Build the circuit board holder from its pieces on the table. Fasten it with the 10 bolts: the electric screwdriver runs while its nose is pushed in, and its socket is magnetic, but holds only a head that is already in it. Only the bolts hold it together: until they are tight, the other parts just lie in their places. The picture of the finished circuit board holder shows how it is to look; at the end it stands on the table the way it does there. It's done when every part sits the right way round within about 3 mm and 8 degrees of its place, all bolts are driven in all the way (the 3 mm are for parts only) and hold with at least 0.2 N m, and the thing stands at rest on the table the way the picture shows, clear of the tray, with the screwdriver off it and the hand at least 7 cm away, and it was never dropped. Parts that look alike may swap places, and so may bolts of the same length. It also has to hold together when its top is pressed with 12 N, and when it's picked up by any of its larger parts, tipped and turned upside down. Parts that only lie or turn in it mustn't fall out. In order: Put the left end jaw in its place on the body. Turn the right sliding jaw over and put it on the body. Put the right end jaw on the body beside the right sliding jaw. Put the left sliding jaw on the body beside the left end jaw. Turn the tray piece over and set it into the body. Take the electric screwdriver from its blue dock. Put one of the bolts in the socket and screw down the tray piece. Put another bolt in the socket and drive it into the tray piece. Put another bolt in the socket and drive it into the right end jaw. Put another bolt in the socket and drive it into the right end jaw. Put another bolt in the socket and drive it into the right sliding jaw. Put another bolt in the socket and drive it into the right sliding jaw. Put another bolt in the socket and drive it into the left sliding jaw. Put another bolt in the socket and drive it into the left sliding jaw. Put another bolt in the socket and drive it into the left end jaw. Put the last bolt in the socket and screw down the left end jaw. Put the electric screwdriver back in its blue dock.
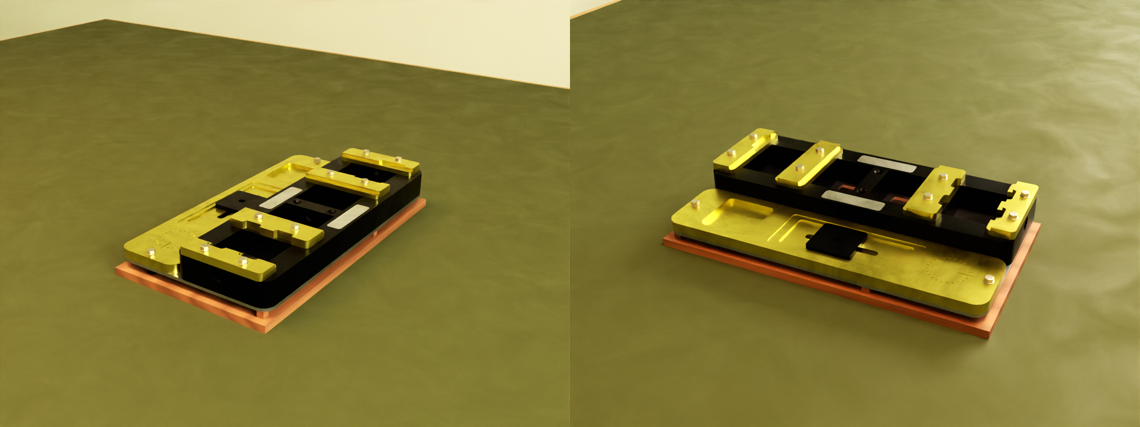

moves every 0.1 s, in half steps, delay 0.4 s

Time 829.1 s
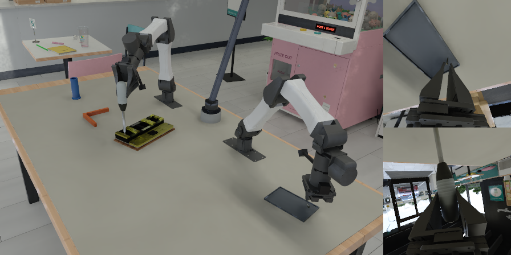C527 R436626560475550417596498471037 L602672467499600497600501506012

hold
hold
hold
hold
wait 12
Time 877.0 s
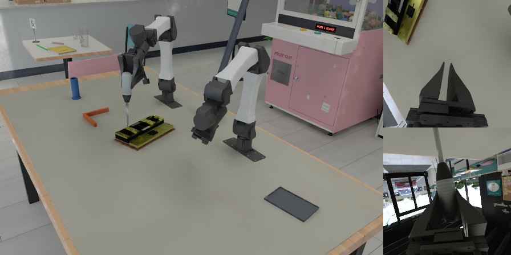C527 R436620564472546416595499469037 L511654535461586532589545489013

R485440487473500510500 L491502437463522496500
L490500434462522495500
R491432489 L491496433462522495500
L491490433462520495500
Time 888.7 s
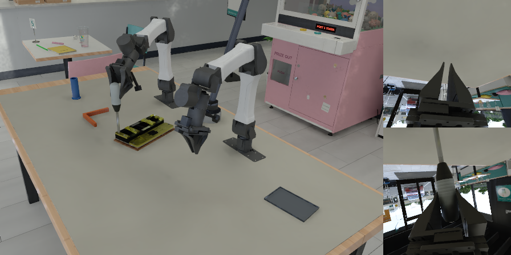C527 R429630564470552420593498464037 L508652499475593472574500432013

R530636572
hold
R528636574
hold
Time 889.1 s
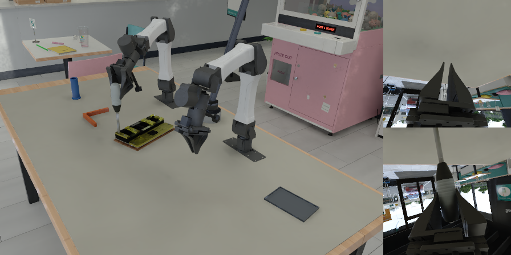C527 R430631565470551419593498464037 L508652499475593472574500432013

hold
R528636574
hold
R528636574
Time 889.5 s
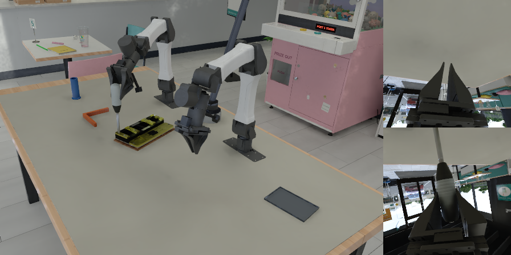C527 R430632565470551419593498464037 L508652499475593472574500432013

hold
R530638572
hold
hold
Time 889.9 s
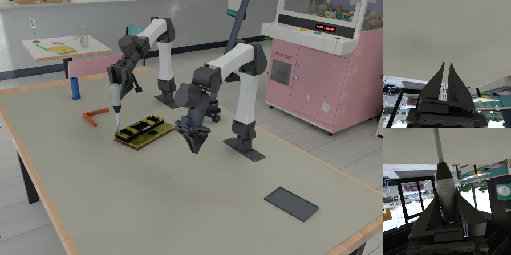C527 R430632565470551419593498464037 L508652499475593472574500432013

hold
R527638573
hold
hold
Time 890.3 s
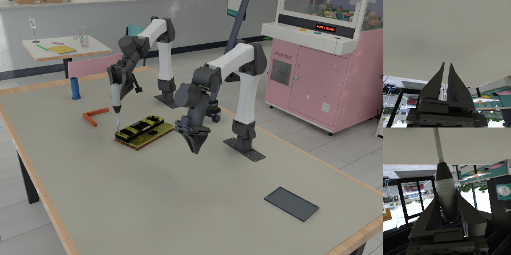C527 R430632565470551419593498464037 L508652499475593472574500432013

hold
hold
hold
hold
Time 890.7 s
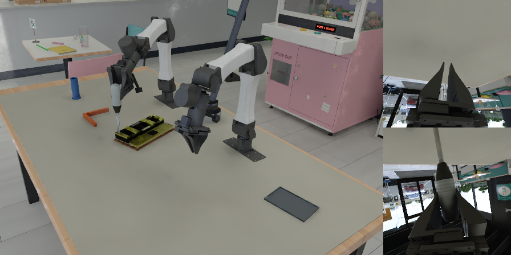C527 R430632565470551419593498464037 L508652499475593472574500432013

hold
hold
hold
R528638571
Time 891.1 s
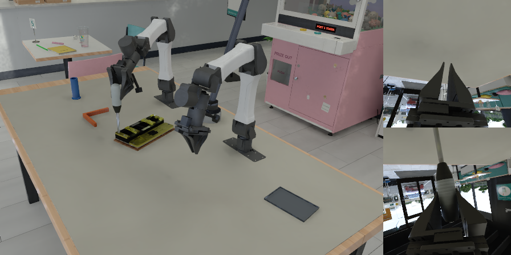C527 R430632565470551419593498464037 L508652499475593472574500432013

hold
R527640573
hold
hold
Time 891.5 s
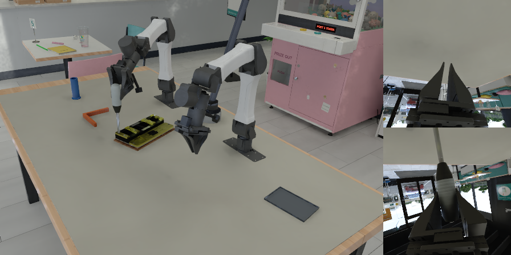C527 R430632565470551419593498464037 L508652499475593472574500432013

R530638572
hold
hold
hold
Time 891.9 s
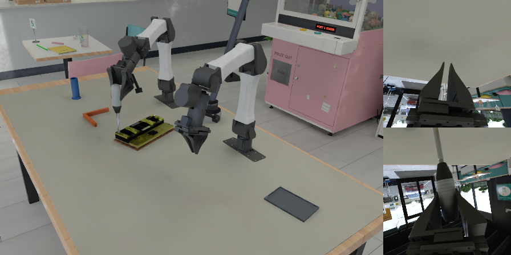C527 R430632565470551419593498464037 L508652499475593472574500432013

hold
hold
hold
hold
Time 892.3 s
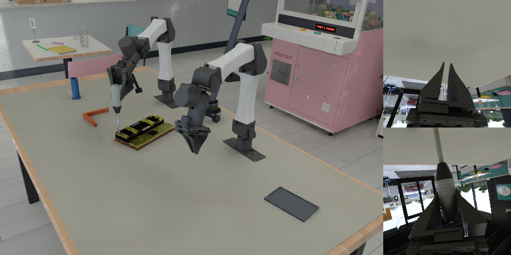C527 R430632565470551419593498464037 L508652499475593472574500432013

hold
R528638574
hold
R530638572
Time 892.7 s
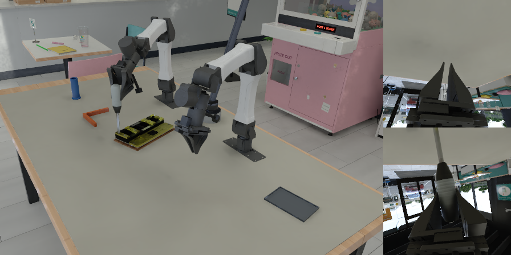C527 R430632565470551419593498464037 L508652499475593472574500432013

hold
hold
R530638572
hold
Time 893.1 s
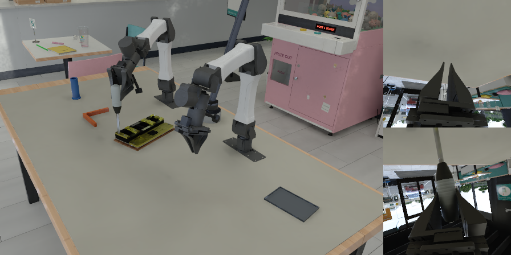C527 R430633565470551419593498464037 L508652499475593472574500432013

hold
hold
hold
hold
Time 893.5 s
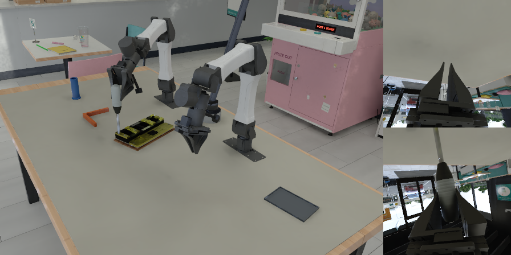C527 R430633565470551419593499464037 L508652499475593472574500432013

hold
hold
hold
hold
hold
hold
hold
L496498492497502500500
hold
hold
hold
hold
hold
hold
hold
hold
hold
hold
hold
hold
hold
hold
hold
hold
hold
hold
L495498494
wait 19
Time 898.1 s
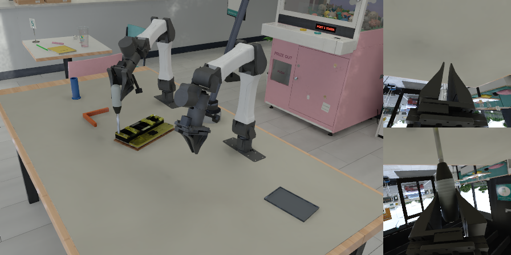C527 R430633565470551419593499464037 L508651499475593472573500432013

hold
hold
hold
hold
hold
hold
hold
hold
hold
hold
hold
hold
hold
hold
hold
hold
L495498494497502500500
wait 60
R526634570
R520610558542502483500
R516580543531500488500
R510552527520500492500
R505524511508500496500
R502496501500500500500
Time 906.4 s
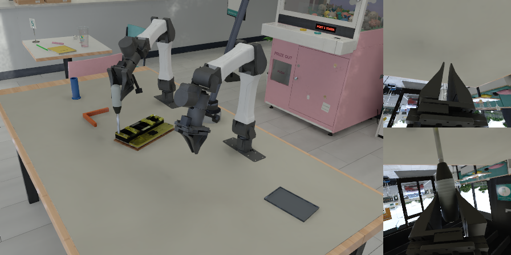C527 R430633565469550419593499464037 L507651499475593472573500432013

R500468493490500503500
R495440487481500506500
R493414483474500509500
R495400479
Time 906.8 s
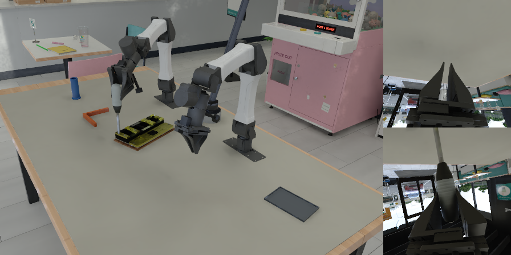C527 R430631565469549418593499464037 L507651499475593472573500432013

R492390480
R488380479476500510500
R484378481477500508500
R453382491476510510500
R417394507479520509500
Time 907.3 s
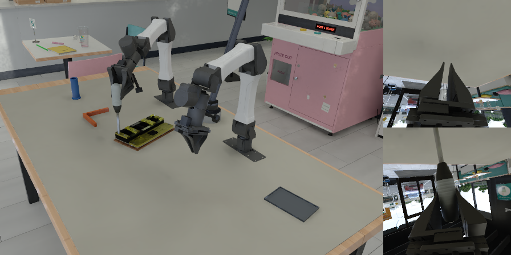C527 R429630565469550419593498464037 L507651499475593472573500432013

R392410521480528511500
R383422530483530510500
R383422537483530510500
R385416541482528512500
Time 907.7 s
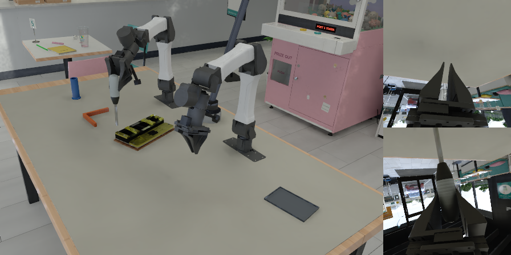C527 R424619567465548420591498459037 L507651499475593472573500432013

R390410547481528513500
R395408555480530515500
R397412562480530515500
R398416568481530516500
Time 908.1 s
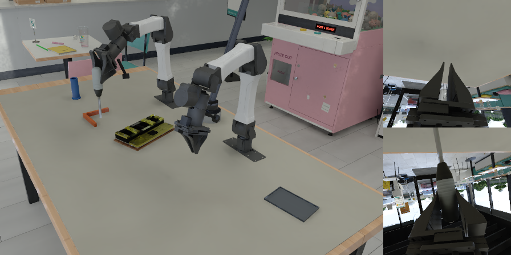C527 R405617576452550428583499444037 L507651499475593472573500432013

R398420575484530516500
R399420580484530516500
R402422583483530517500
R408424584484528518500
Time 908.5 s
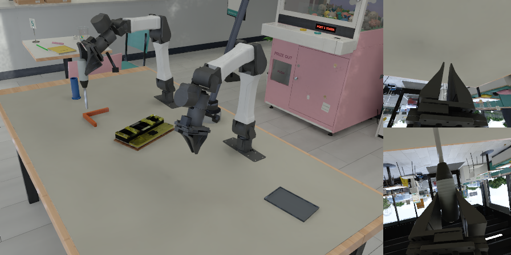C527 R388612589439549438571499430037 L507651499475593472573500432013

R414426586487528518500
R418424589487528518500
R422420592486528520500
R426418597488528521500
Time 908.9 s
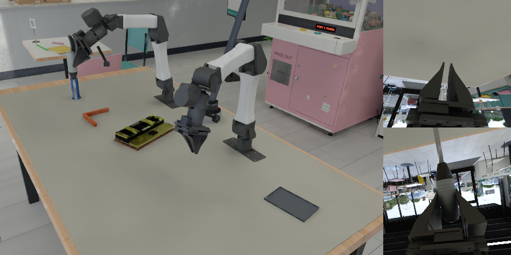C527 R373609606429549450557499418037 L507651499475593472573500432013

R431418601489528522500
R437418602489528522500
R445422608491528520500
R450424612492528521500
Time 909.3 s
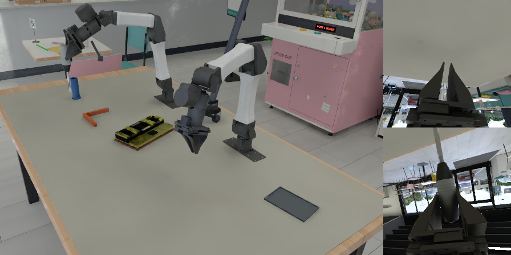C527 R361607624421549463542499409037 L507651499475593472573500432013

R455426612492528521500
R460428609494528523500
R464424609495528521500
R468424610497528522500
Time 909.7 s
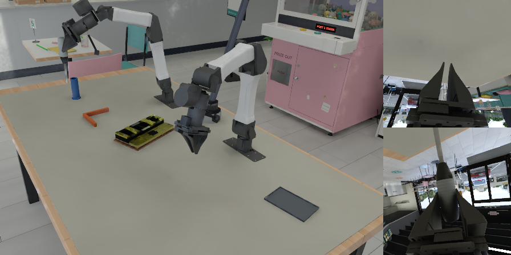C527 R353604645416549477526500403037 L507651499475593472573500432013

R472426605495526524500
R477434594497522525500
R483444572499514526500
R490452549499506529500
